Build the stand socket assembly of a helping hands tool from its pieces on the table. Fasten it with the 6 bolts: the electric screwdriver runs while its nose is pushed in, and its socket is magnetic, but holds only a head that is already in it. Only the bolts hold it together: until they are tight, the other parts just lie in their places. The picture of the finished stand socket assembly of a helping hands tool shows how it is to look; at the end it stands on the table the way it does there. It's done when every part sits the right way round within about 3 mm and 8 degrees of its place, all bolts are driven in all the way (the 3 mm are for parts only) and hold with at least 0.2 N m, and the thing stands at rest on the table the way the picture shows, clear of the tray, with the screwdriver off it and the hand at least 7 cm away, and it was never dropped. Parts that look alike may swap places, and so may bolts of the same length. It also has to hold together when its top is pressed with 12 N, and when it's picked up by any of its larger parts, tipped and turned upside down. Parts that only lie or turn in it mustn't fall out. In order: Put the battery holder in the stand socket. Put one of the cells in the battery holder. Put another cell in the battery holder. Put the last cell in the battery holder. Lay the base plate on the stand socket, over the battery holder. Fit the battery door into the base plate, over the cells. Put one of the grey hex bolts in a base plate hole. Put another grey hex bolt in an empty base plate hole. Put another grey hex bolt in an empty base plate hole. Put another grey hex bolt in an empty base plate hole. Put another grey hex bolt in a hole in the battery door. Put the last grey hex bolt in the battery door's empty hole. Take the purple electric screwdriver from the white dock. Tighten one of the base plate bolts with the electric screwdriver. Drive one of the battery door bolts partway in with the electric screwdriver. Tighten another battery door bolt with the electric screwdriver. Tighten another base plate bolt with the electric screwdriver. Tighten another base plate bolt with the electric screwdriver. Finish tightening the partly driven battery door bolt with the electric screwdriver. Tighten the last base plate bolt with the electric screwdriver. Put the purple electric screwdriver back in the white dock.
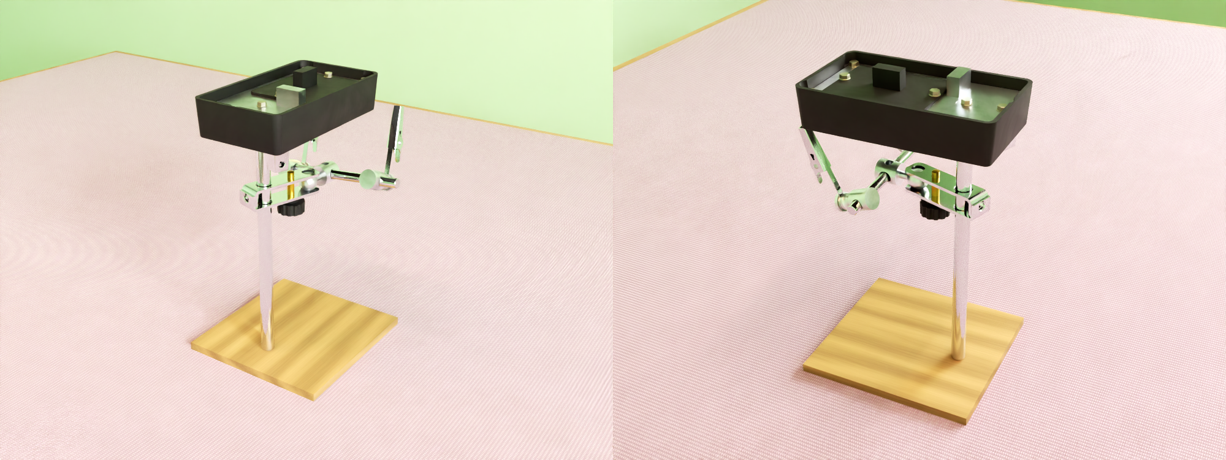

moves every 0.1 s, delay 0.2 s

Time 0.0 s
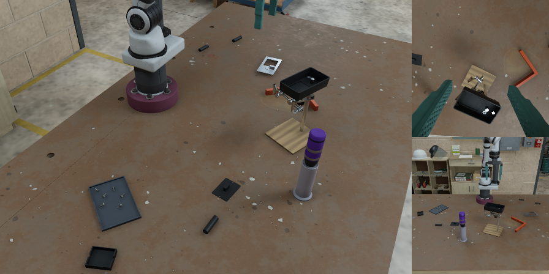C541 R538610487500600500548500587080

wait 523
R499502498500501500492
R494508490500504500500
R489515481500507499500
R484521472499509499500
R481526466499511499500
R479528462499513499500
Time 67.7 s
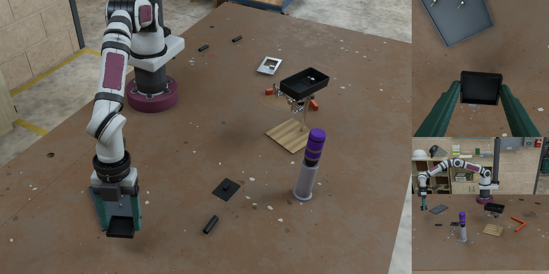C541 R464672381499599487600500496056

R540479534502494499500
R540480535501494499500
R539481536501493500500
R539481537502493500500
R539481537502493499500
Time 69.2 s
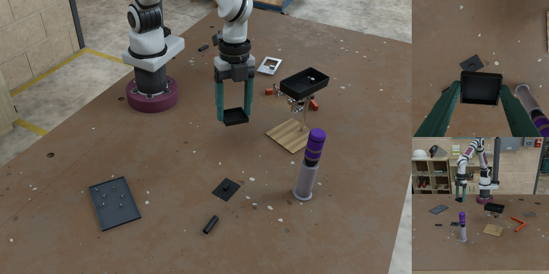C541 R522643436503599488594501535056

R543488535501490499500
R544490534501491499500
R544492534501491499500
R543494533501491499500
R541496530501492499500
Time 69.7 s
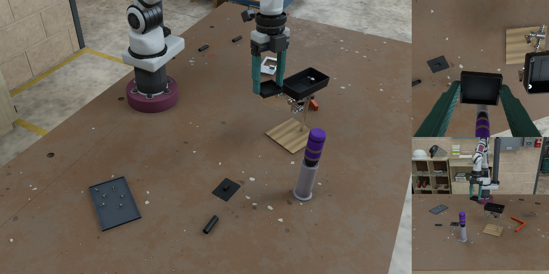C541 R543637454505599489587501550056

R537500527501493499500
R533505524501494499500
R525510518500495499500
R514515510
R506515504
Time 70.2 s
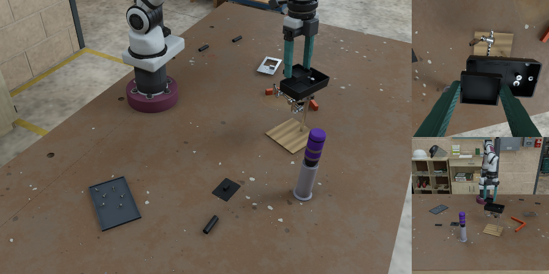C541 R562637469507599490579501561056

R502509501
hold
R501500500
hold
hold
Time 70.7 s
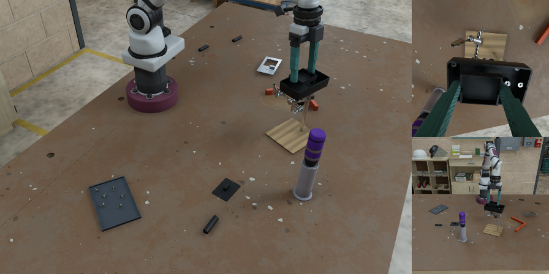C541 R565642470507599490579500562056

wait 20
R499502499
R498508498498500499500
R497512497497500498500
R497512498
R498510498499501499500
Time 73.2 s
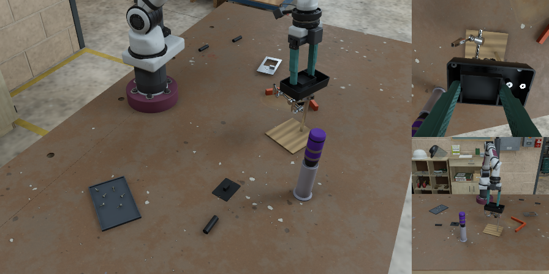C541 R564645470509599488579500562056

R499508499
R500506500
R499505500
hold
R501502501
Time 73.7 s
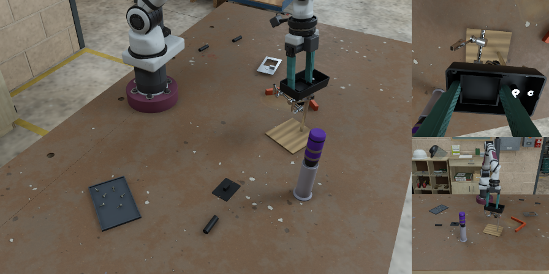C541 R563649469510599487579500561056

hold
R500501500
R499500499501500501500
R499500500502500501500
R499501501502500501500
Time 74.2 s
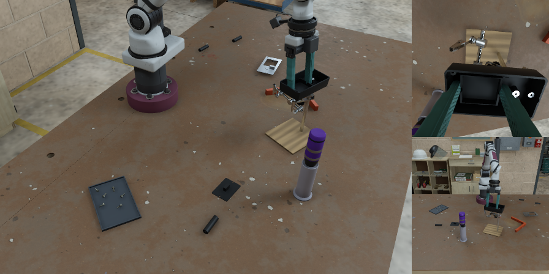C541 R563649469509599488579500561056

R500501501502500502500
R500501500
hold
hold
hold
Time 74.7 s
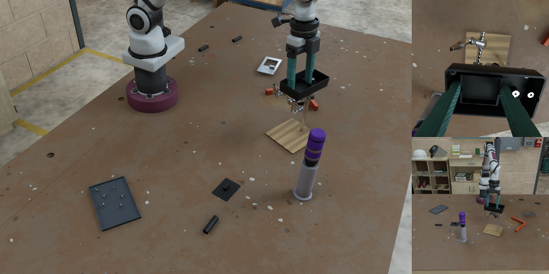C541 R563649469507599491579500561056

hold
hold
hold
hold
hold
hold
hold
hold
hold
hold
hold
hold
hold
hold
hold
hold
hold
hold
hold
R500501500500500500504
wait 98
R500492500
R500481499
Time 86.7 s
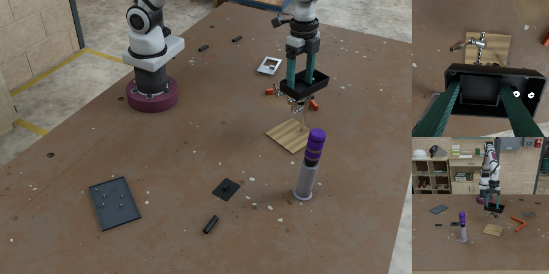C541 R563649469507599491579500561060

R494474493500499501500
R485472485500498502508
R476477476500496502500
R469485468501495502500
R466493463501495503500
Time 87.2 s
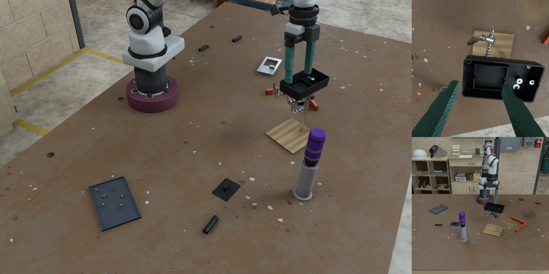C541 R556637462506599491576501565068

R465497460501494504500
R466501459500494503500
R467505459500494503500
R469508458501494503500
R471511457501495503500
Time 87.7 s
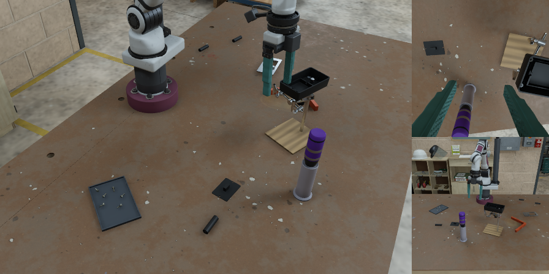C541 R540636443503600493570502572068

R472514457501495502500
R473516457500495502500
R473518457500495501500
R474519458501495501500
R475521459501496501500
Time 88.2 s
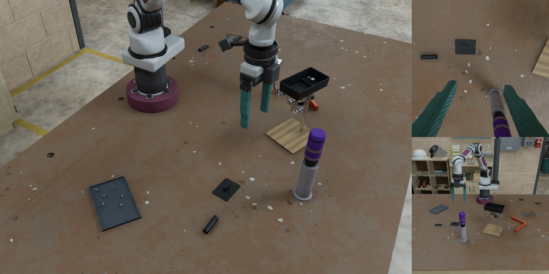C541 R526643421501600496562502578068

R476524459500496501500
R476528460500496501500
R476531462500496500500
R478534465500497500500
R479536468499497500500
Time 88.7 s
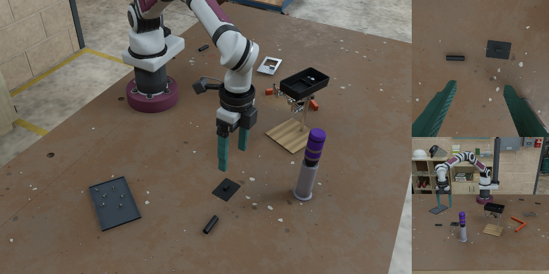C541 R513656400500600499556500583068

R482539472499497500500
R485540477
R489538483499499500500
R493535488
R496531493
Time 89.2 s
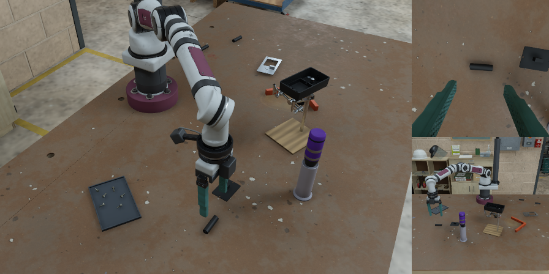C541 R504677387500600500553500585068

R498526496
R500517498
R500507499500500500500
hold
hold
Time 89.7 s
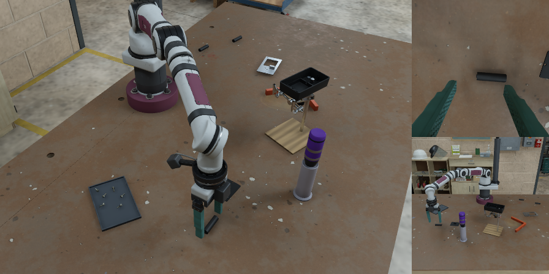C541 R503686385500600500553500585068

hold
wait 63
R500499500500502500500
R501497500500509500500
R501496500500518500500
R502496500500526500500
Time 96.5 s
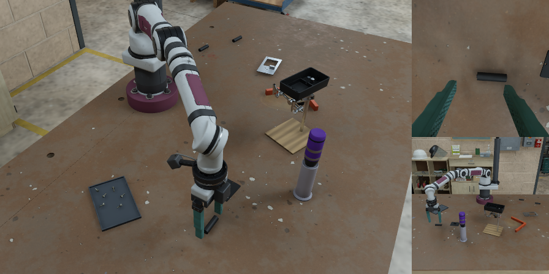C541 R503685385500600500557500582068

R502496501500532500500
R502497502500535500500
R502498502500537500500
R502498501500538500500
R501499502500538500500
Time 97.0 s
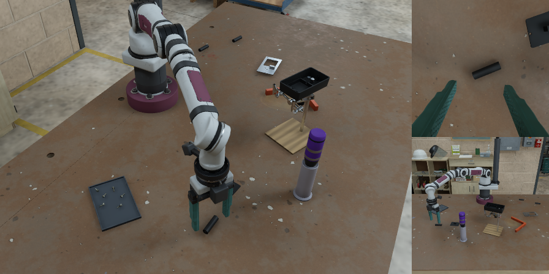C541 R505684386500600500593500538068

R501499503500537500500
R501499503500537500500
R501499503500538500500
R501500504500538500500
R501500504500537499500
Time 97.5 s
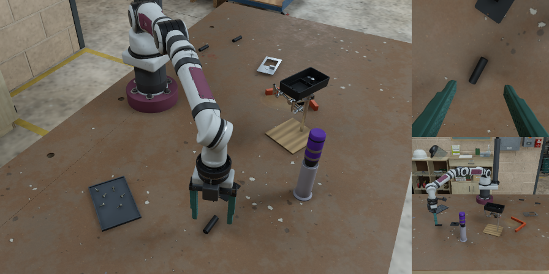C541 R506683388500600500595500470068

R501500504500537499500
R501500505500538500500
R501500505501538500500
R500501506501538500500
R500501506500537500500
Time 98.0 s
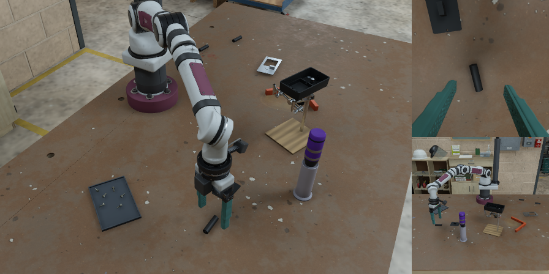C541 R507683390500600501554500416068

R500501506500537500500
R500501506500537500500
R500501506500536500500
R500502506500533500500
R500503506500529500500
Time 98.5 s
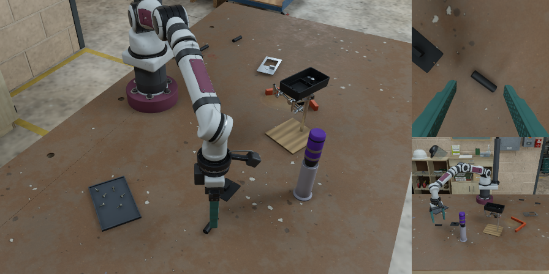C541 R507684393501600500489501401068

R500503505500525500500
R499504504500520500500
R499504503500515500500
R500502502
R500501501500502500500
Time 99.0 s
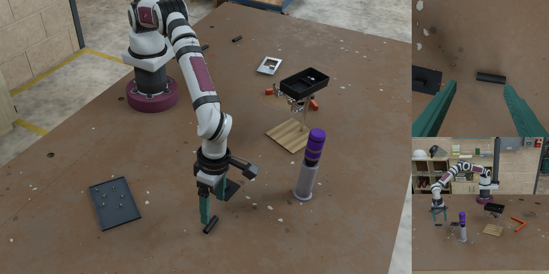C541 R507686395501600500449501414068

hold
hold
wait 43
R500500498
R499503493
R498506489
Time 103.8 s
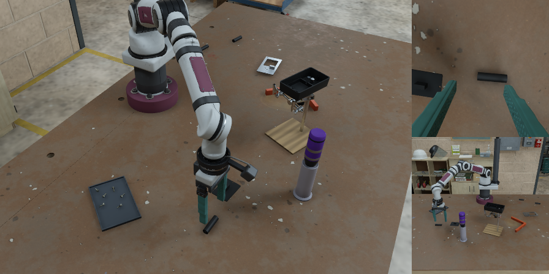C541 R507686395501600500448501415068

R498510489
R499513491
R499513494
R499510498
R500505499
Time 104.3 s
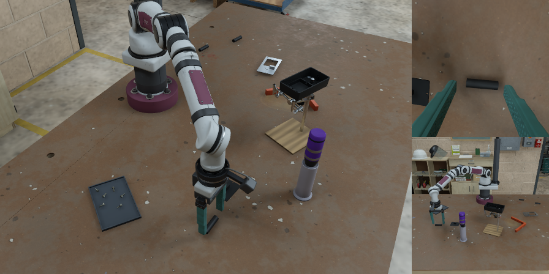C541 R506691390501600501448501415068

hold
R500500500
R500500500500500500497
hold
R500500500500500500497
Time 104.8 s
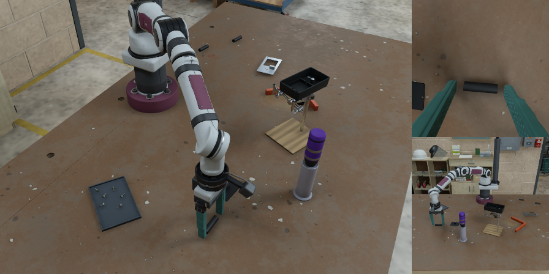C541 R506692390501600500448501415065

R500500500500500500497
R500500500500500500497
R500500500500500500497
R500500500500500500497
R500500500500500500497
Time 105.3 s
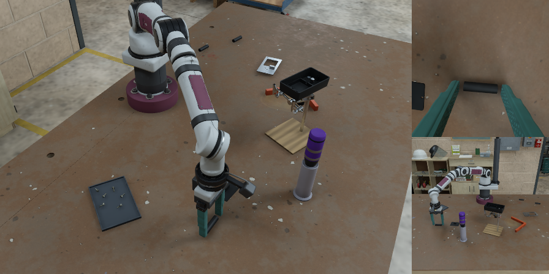C541 R506692390501600500448501415059

R500500500500500500497
R500500500500500500497
R500500500500500500497
R500500500500500500497
R500500500500500500497
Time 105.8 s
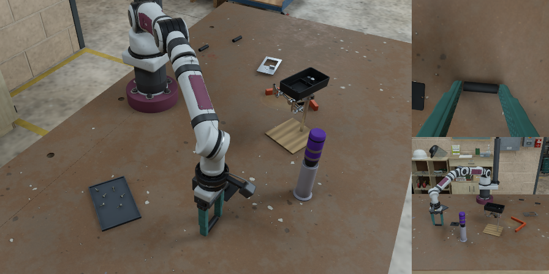C541 R506692390501600500448501415051

R500500500500500500497
R500500500500500500497
hold
R500500500500500500497
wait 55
R500499500
R500490501
R501479503500499500500
R505470510500493500500
